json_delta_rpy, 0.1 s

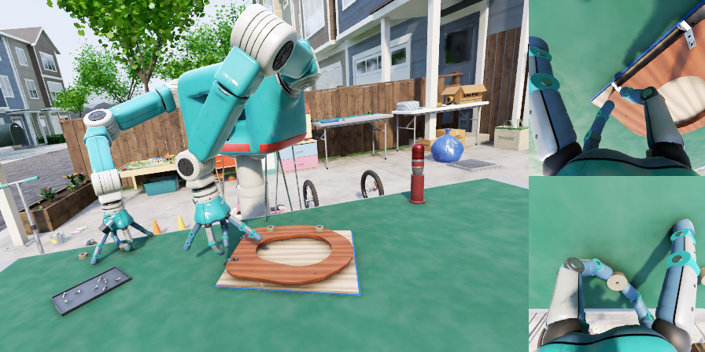R 452 -157 2, 0 0 -100, 0 -100 0, 20, tips 0 -17 111, 88 0 115, 0 17 111, -90 0 114. L 383 212 60, -6 12 -99, -91 -41 0, 16, tips 0 15 123, 96 0 108, 0 -14 123, -95 0 110. Base. Camera 791 682 382, -76 -60 -25, -59 80 -12

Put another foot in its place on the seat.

{"right": {"position": {"x": 0.0, "y": 0.2, "z": 3.6}, "grip": 0.04}, "left": {"grip": 0.13}}
